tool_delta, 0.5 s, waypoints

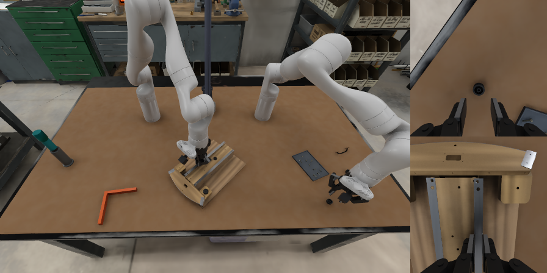R -26 691 449, -1 100 2, -71 -3 70, 9. L 524 696 297, 0 100 0, -66 0 75, 33. Camera 772, 0 76 65, 100 0 0

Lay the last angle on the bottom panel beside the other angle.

R501496505499500500497 L500500500
